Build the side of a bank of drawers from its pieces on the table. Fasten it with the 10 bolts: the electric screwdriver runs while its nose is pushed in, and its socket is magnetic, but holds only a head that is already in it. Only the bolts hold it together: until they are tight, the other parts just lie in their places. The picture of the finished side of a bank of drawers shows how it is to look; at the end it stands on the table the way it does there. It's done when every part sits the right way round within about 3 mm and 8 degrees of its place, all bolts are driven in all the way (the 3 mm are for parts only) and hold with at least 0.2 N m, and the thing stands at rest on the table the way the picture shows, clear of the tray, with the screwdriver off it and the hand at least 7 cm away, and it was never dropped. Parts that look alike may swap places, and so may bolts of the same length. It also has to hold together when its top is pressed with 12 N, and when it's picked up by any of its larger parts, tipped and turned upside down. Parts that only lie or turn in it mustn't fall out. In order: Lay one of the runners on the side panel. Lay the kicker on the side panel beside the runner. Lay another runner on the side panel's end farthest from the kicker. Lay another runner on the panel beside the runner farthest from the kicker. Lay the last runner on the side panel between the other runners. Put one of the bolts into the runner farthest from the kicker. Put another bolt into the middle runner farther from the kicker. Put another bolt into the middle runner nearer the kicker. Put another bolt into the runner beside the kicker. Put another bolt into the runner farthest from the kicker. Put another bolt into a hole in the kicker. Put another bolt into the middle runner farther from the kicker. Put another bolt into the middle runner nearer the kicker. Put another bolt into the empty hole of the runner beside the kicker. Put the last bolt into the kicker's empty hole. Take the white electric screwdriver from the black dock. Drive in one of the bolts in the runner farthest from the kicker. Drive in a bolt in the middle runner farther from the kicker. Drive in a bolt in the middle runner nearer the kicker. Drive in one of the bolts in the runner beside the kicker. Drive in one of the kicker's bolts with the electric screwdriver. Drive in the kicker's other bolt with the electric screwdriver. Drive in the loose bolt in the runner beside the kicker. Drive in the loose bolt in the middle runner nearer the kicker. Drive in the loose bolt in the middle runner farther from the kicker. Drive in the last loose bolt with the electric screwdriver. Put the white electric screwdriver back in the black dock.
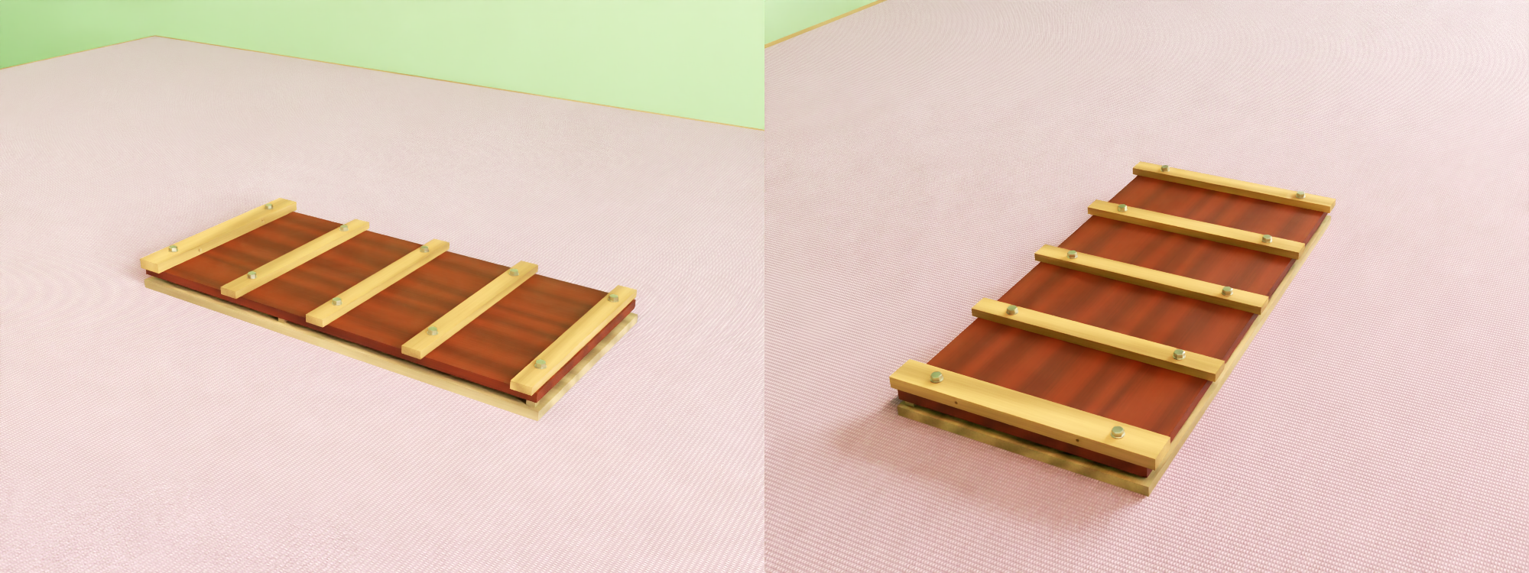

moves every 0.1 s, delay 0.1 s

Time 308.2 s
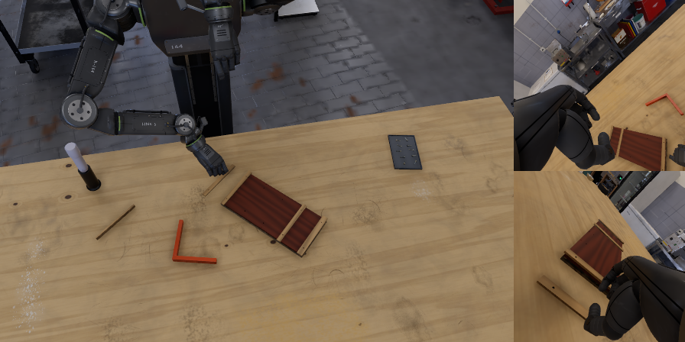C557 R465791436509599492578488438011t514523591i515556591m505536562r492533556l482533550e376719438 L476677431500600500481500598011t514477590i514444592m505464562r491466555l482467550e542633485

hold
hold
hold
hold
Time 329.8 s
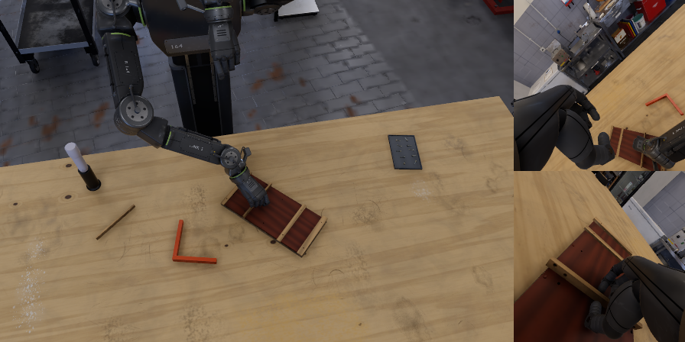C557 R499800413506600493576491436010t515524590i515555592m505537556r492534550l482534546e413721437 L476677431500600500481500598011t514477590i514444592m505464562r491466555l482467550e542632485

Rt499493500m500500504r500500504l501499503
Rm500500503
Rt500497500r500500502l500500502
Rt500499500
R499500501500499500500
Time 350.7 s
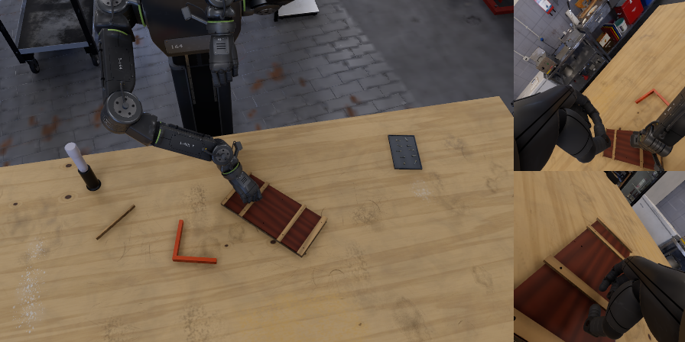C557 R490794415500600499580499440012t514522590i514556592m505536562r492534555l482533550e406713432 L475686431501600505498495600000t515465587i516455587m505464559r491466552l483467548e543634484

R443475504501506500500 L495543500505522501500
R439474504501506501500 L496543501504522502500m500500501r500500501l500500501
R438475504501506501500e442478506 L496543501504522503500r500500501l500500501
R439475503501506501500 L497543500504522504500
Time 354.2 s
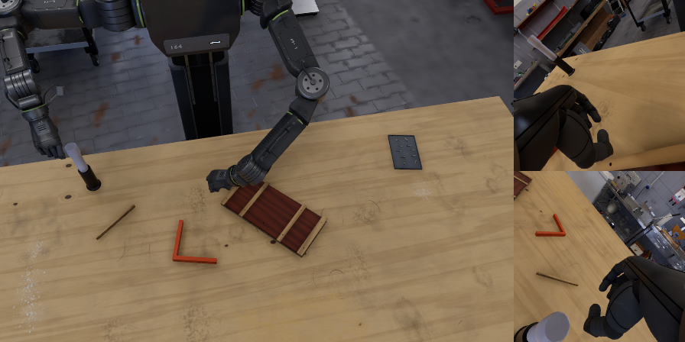C557 R361741420500600499543499410012t514522590i514556592m505536562r492534555l482533550e323695509 L468791422492600504596509474005t515474590i515448591m505464562r491466555l482467550e537719462

L500500501 B510481479
B517468464
B523458453
B526450445
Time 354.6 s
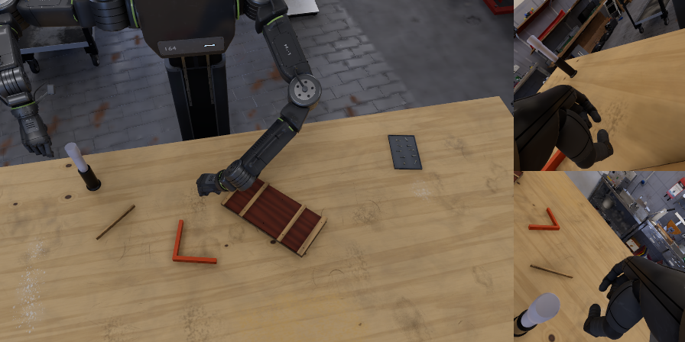C557 R350740420499600499538499407012t514522590i514556592m505536562r492534555l482533550e315694511 L456791416492600504594509468005t515474590i515448591m505464562r491466555l482467550e526719452

B527446441
R500498503500500500500 B527446440
B526450444
B523457451
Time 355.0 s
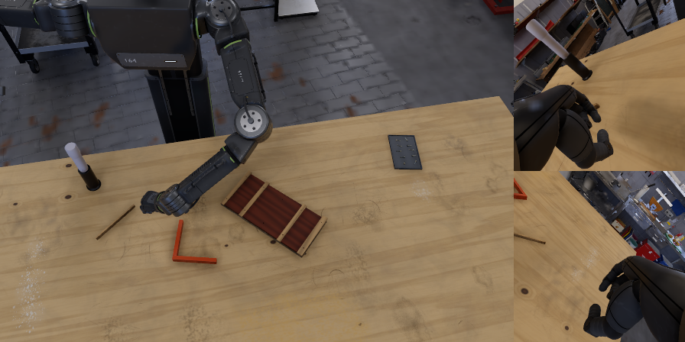C557 R310741423500600500521500402012t514522590i514556592m505536562r492534555l482533550e294695520 L415792401493600506588509453005t515474590i515448591m505464562r491466555l482467550e492719425

B518466462
B512478475
B505490490
hold
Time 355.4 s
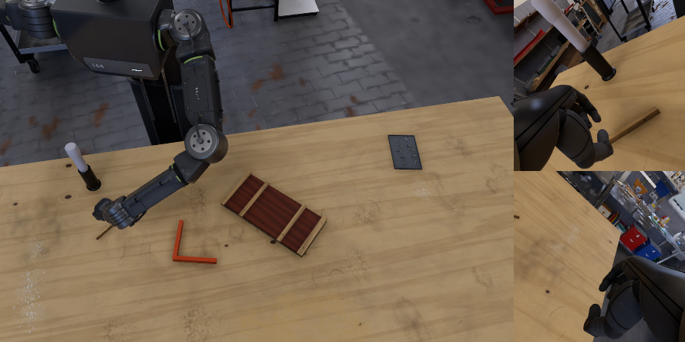C557 R285741430500600500510500400012t514522590i514556592m505536562r492534555l482533550e280695528 L386792396494600506582508443005t515474590i515448591m505464562r491466555l482467550e466719410

hold
hold
hold
hold
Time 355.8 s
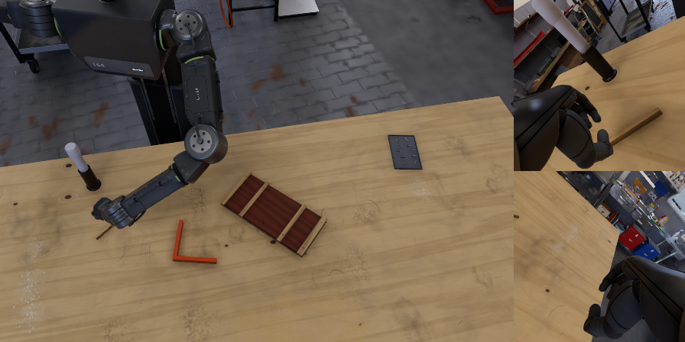C557 R286740430500600500510500400012t514522590i514556592m505536562r492534555l482533550e279695528 L387791396494600506581509443005t515474590i515448591m505464562r491466555l482467550e465719410

R500500501
hold
hold
hold
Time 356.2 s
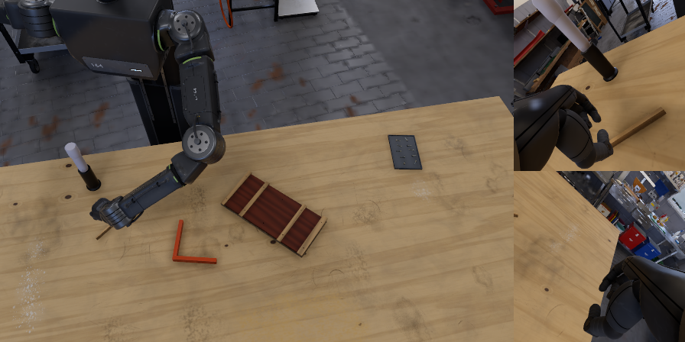C557 R285741430500600500510500400012t514522590i514556592m505536562r492534555l482533550e279695528 L386791396494600506581509443005t515474590i515448591m505464562r491466555l482467550e465719410

hold
hold
hold
hold
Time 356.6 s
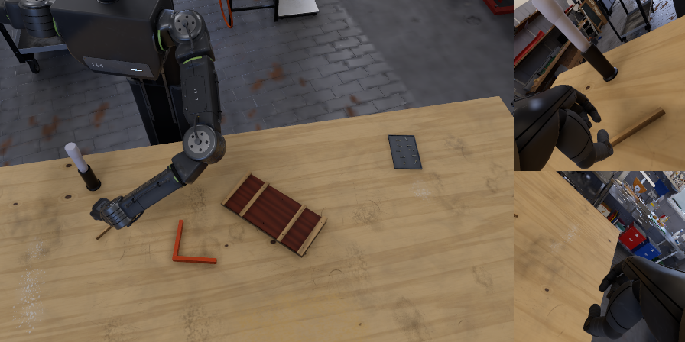C557 R285741430500600500510500400012t514522590i514556592m505536562r492534555l482533550e279695527 L386792396494600506581509443005t515474590i515448591m505464562r491466555l482467550e465719410

hold
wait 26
L501501501
L501505501
L501511501
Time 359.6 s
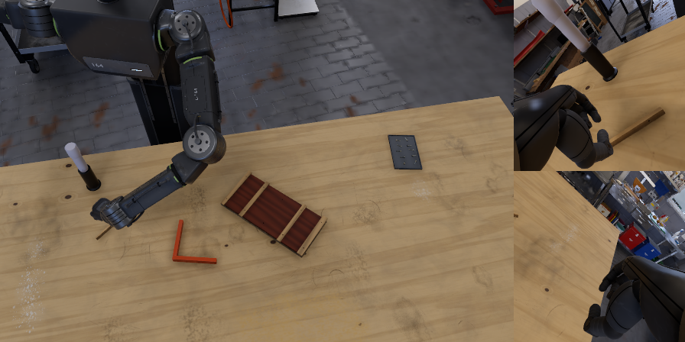C557 R285741430500600500510500400012t514522590i514556592m505536562r492534555l482533550e279695528 L386792396494600506581509443005t515474590i515448591m505464562r491466555l482467550e465719410

L501516500
L500519500
L500520501
L501517501
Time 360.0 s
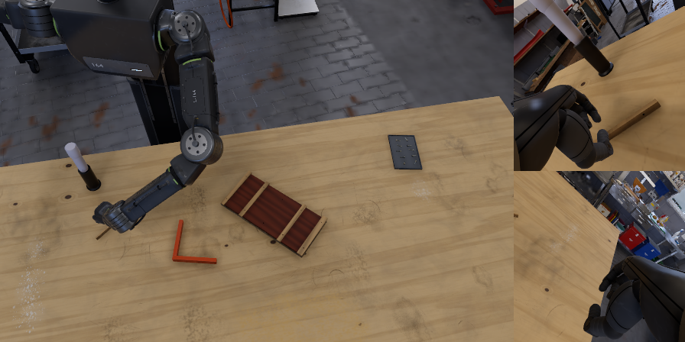C557 R285741430500600500510500400012t514522590i514556592m505536562r492534555l482533550e279695528 L386798396494600507581509443005t515474590i515448591m505464562r491466555l482467550e463722411

L501514501
L501510500
L501508501
L501505501
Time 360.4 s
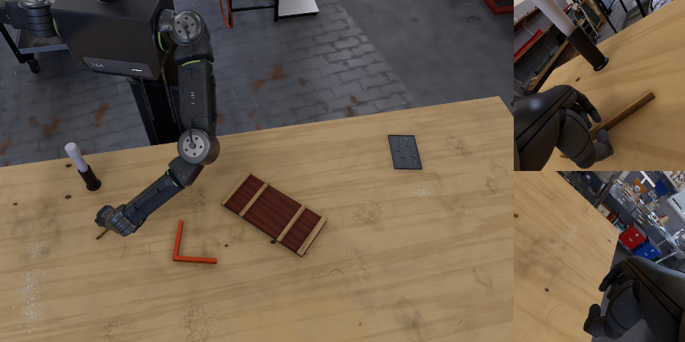C557 R285741430500600500510500400012t514522590i514556592m505536562r492534555l482533550e279695528 L386803396494600507581509443005t515474590i515448591m505464562r491466555l482467550e460726413

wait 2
L501500501t500498500i500501500
Lt500495500i500505500
hold
Li501505500
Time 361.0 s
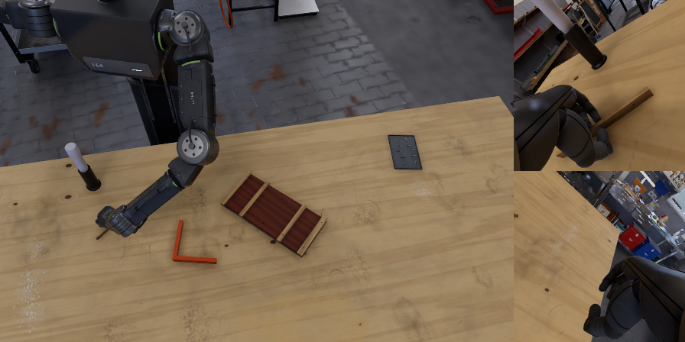C557 R285741430500600500510500400012t514522590i514556592m505536562r492534555l482533550e279695527 L386804396494600506581509443003t515472590i515449592m505464562r491466555l482467550e460727413

Lt500498500i501505500
Lt500498500i501505500
Lt500501499i500501499
Lt500498498i500502498m500500499r500500499l500500499
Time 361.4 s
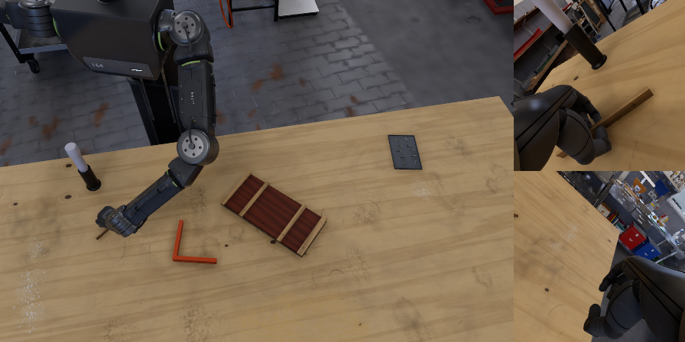C557 R285741430500600500510500400012t514522590i514556592m505536562r492534555l482533550e279695527 L386804396494600506581509443000t515469591i516454592m505464562r491466555l482467550e460727413

Lt501495497i501504497m500500497r500500497l500500498
Lt501494497i501505497
Lt501494497i501506497m500500497l501500498
Lm500500497r500500498l501499498
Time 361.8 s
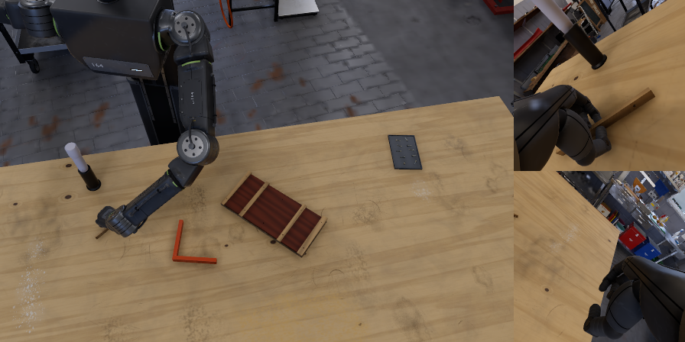C557 R285741430500600500510500400012t514522590i514556592m505536562r492534555l482533550e279695527 L386804396494600506581509443000t515469590i516455591m505464560r491466553l482467548e460727413

Lr500500498
Lm500500497r500500498l500500498
Lr500500498l500500498
Lm500500498r500500498
Lm500499498r500499498l500499498
Lr500499498
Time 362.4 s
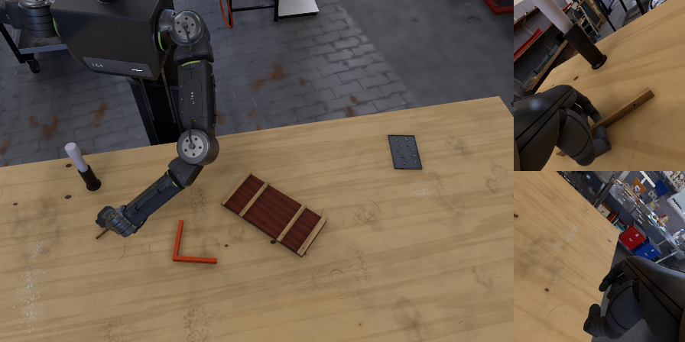C557 R285741430500600500510500400012t514522590i514556592m505536562r492534555l482533550e279695527 L386804396494600506581509443000t515469590i516455591m505463554r492466549l482467544e460727413

hold
Lm500499499r500499499l500499499
hold
Lr500499499
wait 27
Lt502494498
hold
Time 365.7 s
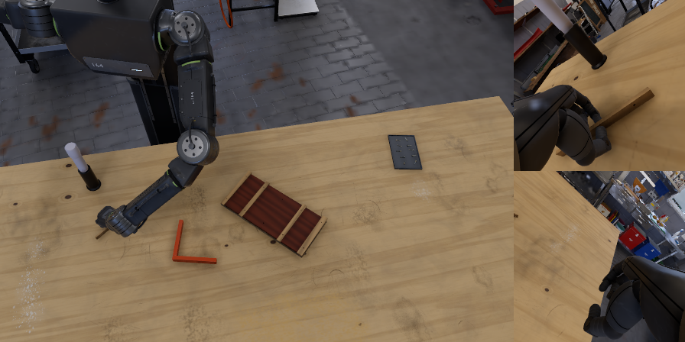C557 R285741430500600500510500400012t514522590i514556592m505536562r492534555l482533550e279695527 L386804396494600506581509443000t515469590i516455591m505462553r492464547l482465543e460727413

L501498500t502495498i501505497
L501497500t501495498
L501493501t500496498i500504498
L501489501
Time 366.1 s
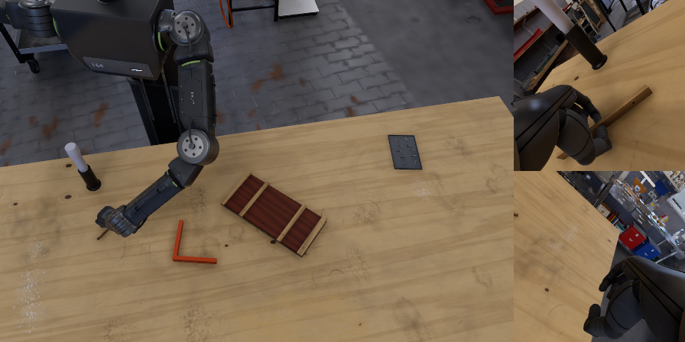C557 R285741430500600500510500400012t514522590i514556592m505536562r492534555l482533550e279695527 L386804396494600506581509443000t516468590i516455591m505462553r492464547l482465543e460727413

L502483501e507489494
L504480500
L510478499
L519479497m500500501r500500501l500500501
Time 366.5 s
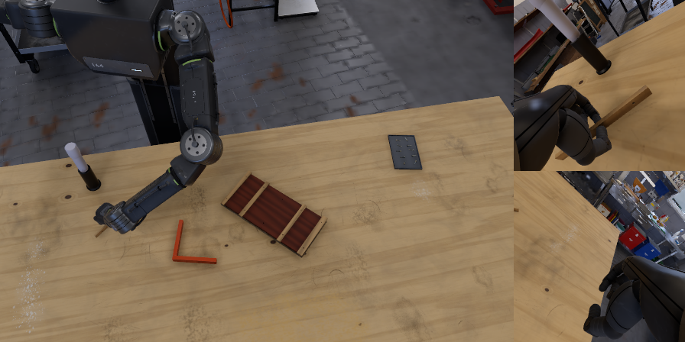C557 R285741430500600500510500400012t514522590i514556592m505536562r492534555l482533550e279695527 L387798396494600506581508443000t515468590i516455591m505462553r492464547l482465543e462723412

L531482495500499501500
L543487493500497500500e536488504
L552490491500497500500
L557492489501497500500
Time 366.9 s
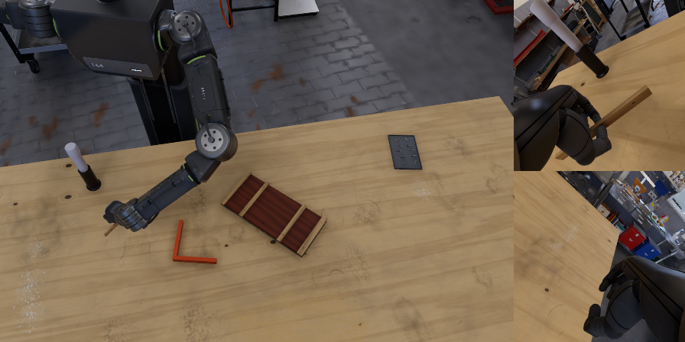C557 R285741430500600500510500400012t514522590i514556592m505536562r492534555l482533550e279695528 L398792393494600505583508444000t515468590i516455591m505462554r492464548l482465544e473719412

L557493488501497500500e537490511
L554494489501497500500
L546495491500497500500
L536496494
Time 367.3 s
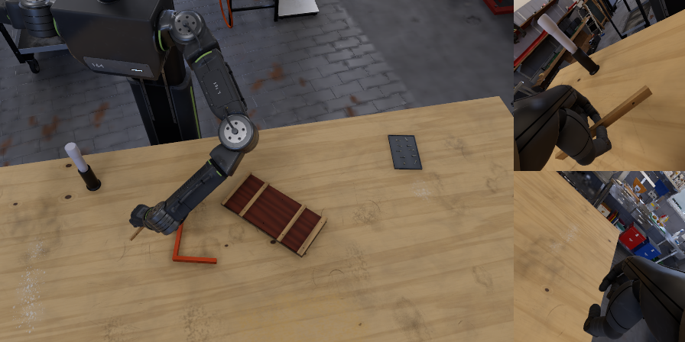C557 R285741430500600500510500400012t514522590i514556592m505536562r492534555l482533550e279695528 L418789389493600506585509448000t515468590i516455591m505462554r492464548l482465544e487715416

L523497496
L512498498
Lt501497499
hold
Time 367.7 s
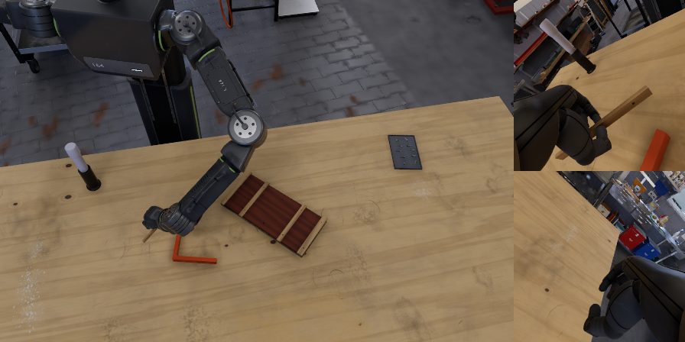C557 R285741430500600500510500400012t514522590i514556592m505536562r492534555l482533550e279695527 L426789388493600506585509449000t515468590i516455591m505462554r492464548l482465544e492714418

hold
Li501503498
hold
hold
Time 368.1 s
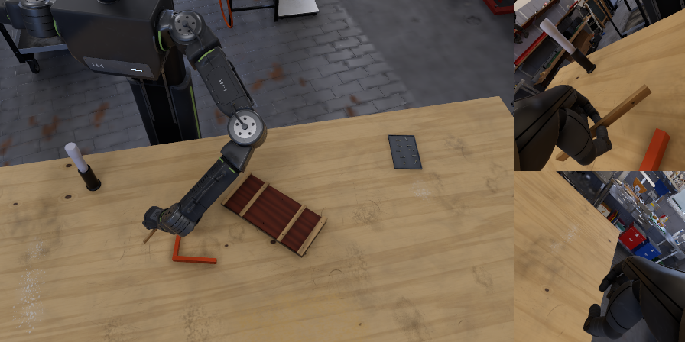C557 R285741430500600500510500400012t514522590i514556592m505536562r492534555l482533550e279695527 L426789388493600506585509449000t515469590i516455591m505462554r492464548l482465544e492714418

L500500501500499500500t500496498i500504498 B500501500
Lm500501500 B498507500
L501500501 B494516500
B490526500
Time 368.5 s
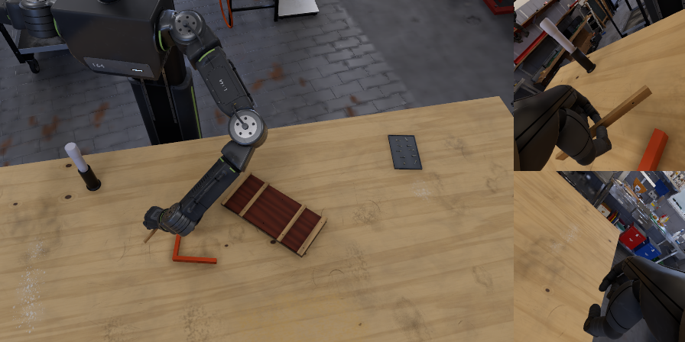C557 R286742430500600500510500400012t514522590i514556592m505536562r492534555l482533550e280695528 L427789388494600506586509449000t515469590i516455591m505462554r492464548l482465544e493714419

B487536500
B484545500
B482551499
B480557499
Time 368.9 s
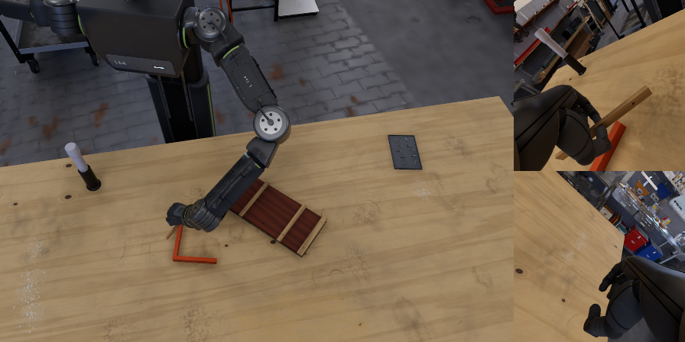C557 R304741434500600500510500400012t514522590i514556592m505536562r492534555l482533550e296695531 L445789391493600506586509449000t515469590i516455591m505463554r492464548l482465544e509714422

B478561500
B477564500
B477564500
B477564500
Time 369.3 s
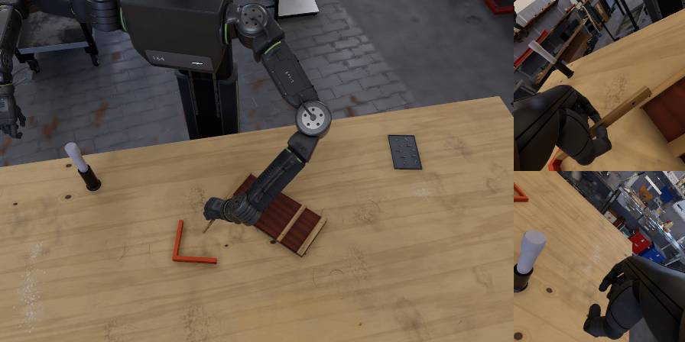C557 R331741439500600500509500400012t514522590i514556592m505536562r492534555l482533550e322695535 L472789396493600506586509449000t515469590i516455591m505463554r492464548l482465544e535714426

B478561500
B479557499
B482551500
B484544500
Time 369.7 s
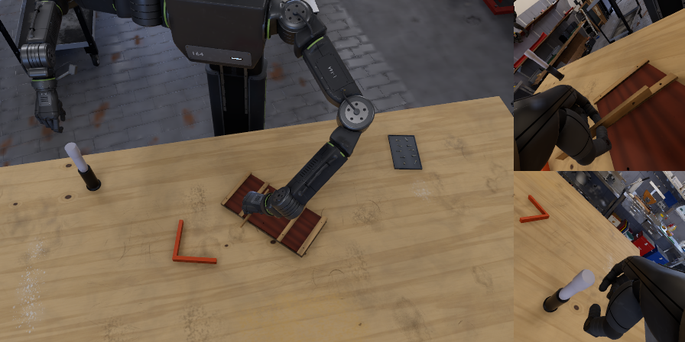C557 R359741444500600500509500400012t514522590i514556592m505536562r492534555l482533550e350695541 L499789401493600506586509449000t515469590i516455591m505463554r492464548l482465544e562714431

B487535500
B491526500
B495516500
hold
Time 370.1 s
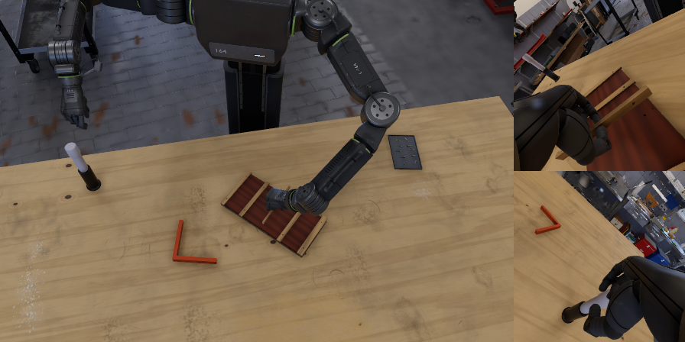C557 R373741446500600500509500400012t514522590i514556592m505536562r492534555l482533550e366695543 L514789403493600506586509449000t515469590i516455591m505463554r492464548l482465544e579714434

hold
hold
hold
hold
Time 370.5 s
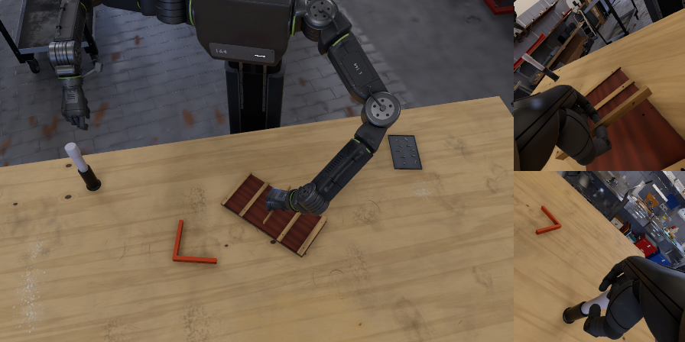C557 R373741446500600500509500400012t514522590i514556592m505536562r492534555l482533550e368695544 L513789403493600506586509449000t515469590i516455591m505463554r492464548l482465544e580714434

hold
hold
hold
hold
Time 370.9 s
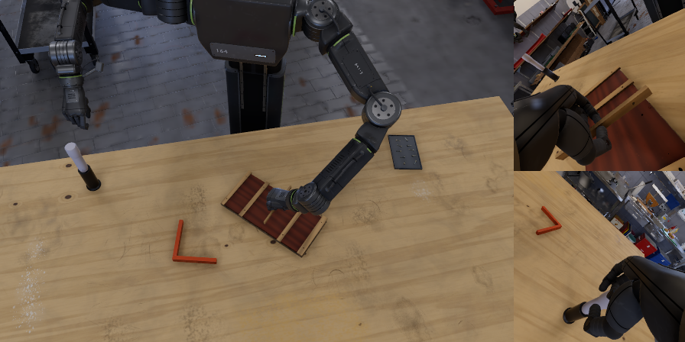C557 R373741446500600500509500400012t514522590i514556592m505536562r492534555l482533550e368695544 L514789403493600506586509449000t515469590i516455591m505463554r492464548l482465544e581714434

hold
hold
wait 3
Lt500496498
hold
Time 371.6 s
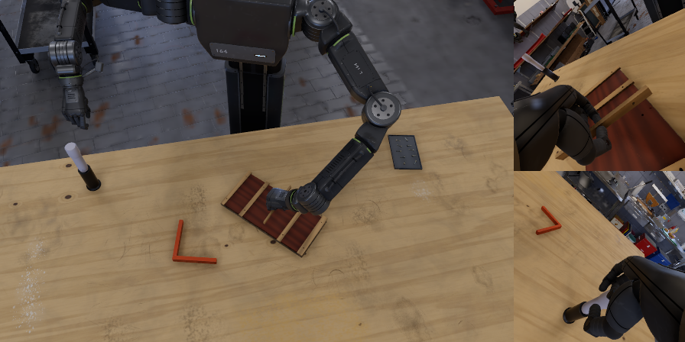C557 R373741446500600500509500400012t514522590i514556592m505536562r492534555l482533550e368695544 L514789403493600506586509449000t515469590i516455591m505463554r492464548l482465544e581714434

hold
hold
L500502501
L499505500
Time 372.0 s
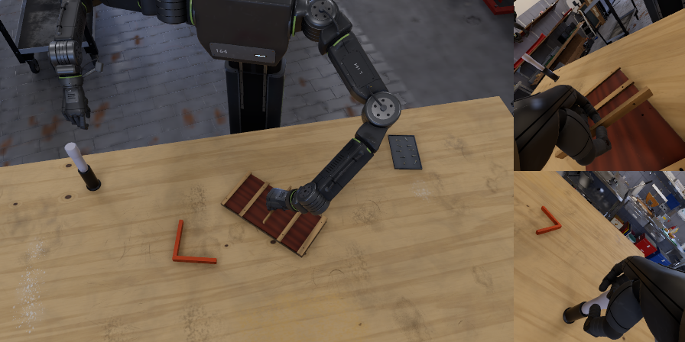C557 R373741446500600500509500400012t514522590i514556592m505536562r492534555l482533550e368695544 L514789403493600506586509449000t515469590i516455591m505463554r492464548l482465544e581714434

L498509500
L498512500
L499514501
L500514501
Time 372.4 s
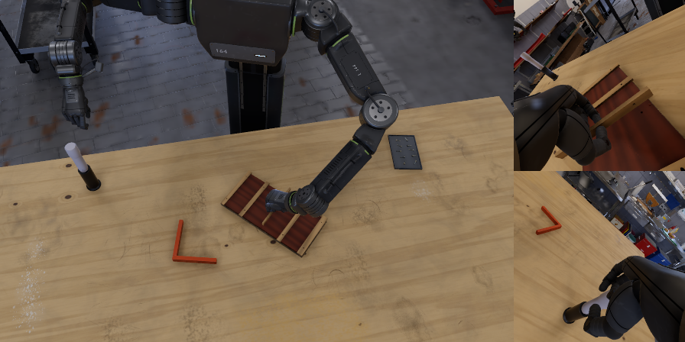C557 R373741446500600500509500400012t514522590i514556592m505536562r492534555l482533550e368695544 L513792403493600506586509449000t515468590i516455591m505463554r492464548l482465544e579716434

L501513501
L501510501
hold
hold
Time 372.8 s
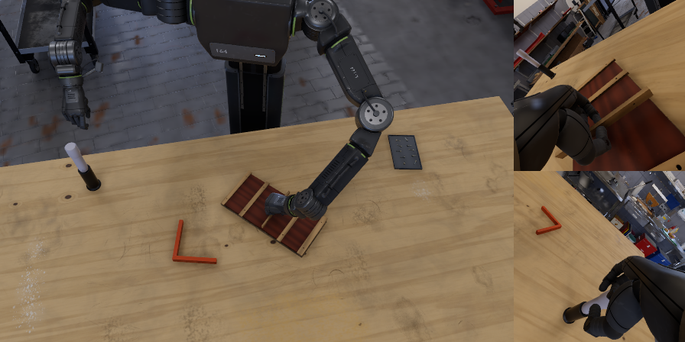C557 R373741446500600500509500400012t514522590i514556592m505536562r492534555l482533550e368695544 L513797403493600506586509449000t515468590i516455591m505463554r492464548l482465544e577719434

hold
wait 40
L501501501
L501502500
L501504500501500499500
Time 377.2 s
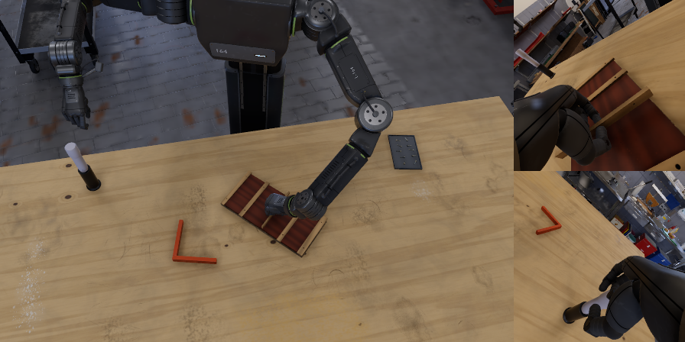C557 R373741446500600500509500400012t514522590i514556592m505536562r492534555l482533550e368695544 L513797403493600506586509449000t515468590i516455591m505463554r492464548l482465544e577719434

L501505500
L501505500
L501505500500501500500
L500504500
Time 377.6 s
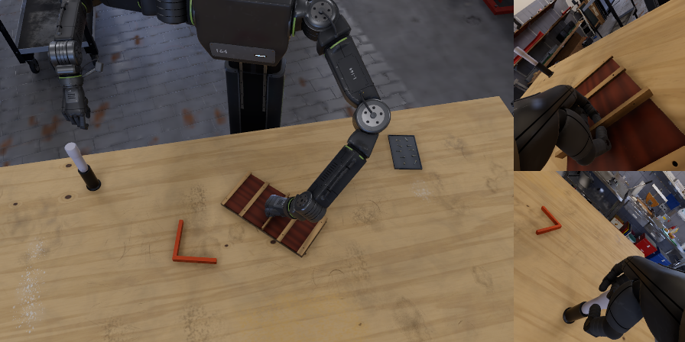C557 R373741446500600500509500400012t514522590i514556592m505536562r492534555l482533550e368695544 L513799403494600507586509449000t515468590i516455591m505463554r492464548l482465544e575720434

hold
L501501500
hold
hold
Li501503499
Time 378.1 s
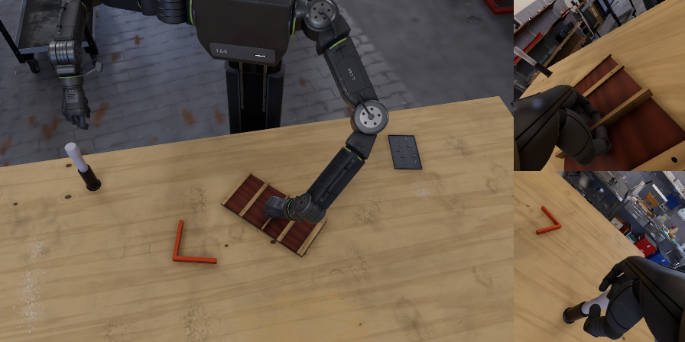C557 R373741446500600500509500400012t514522590i514556592m505536562r492534555l482533550e368695544 L513800403494600507585509448000t515468590i516455592m505463554r492464548l482465544e574721434

hold
hold
Li500504498
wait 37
Lt500498499i500502499
Lt500499500i500501500
Lt500501500i500499500
Lt500502500i500498500
Lt500503500i500497500
Lt500503500
Lt500508500i499491499m500500503r500501502l500501502
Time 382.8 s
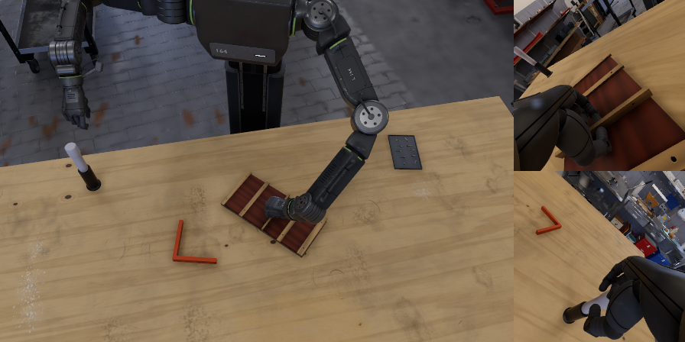C557 R373741446500600500509500400012t514522590i514556592m505536562r492534555l482533550e368695544 L513800403494600507585509448000t514470590i516452592m505463554r492464548l482465544e574721434

Lt500509501i499492500m500500505r500502503l500502503
Lt500509501m500500505r500501505l500501502
Lt500506501m500500505l501502503
Lm500500504r500500504l501500504
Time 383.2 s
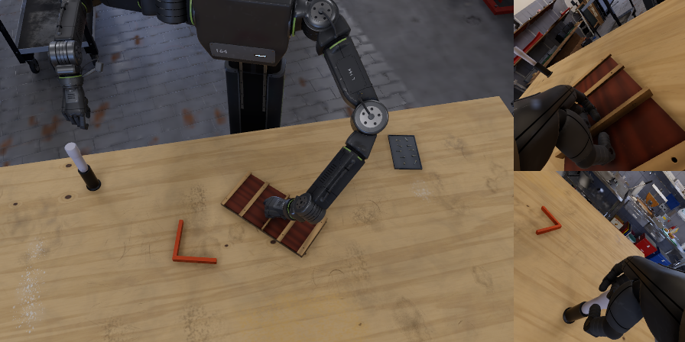C557 R373741447500600500509500400012t514522590i514556592m505536562r492534555l482533550e368695544 L513800403494600507585509448012t514478590i515444592m505463558r492466551l482467546e574721434

Lt500503501r500500502l500500502
Lr500500502l500500501
Lt500502501l500500501
Lt500501501
L500500501499501499500
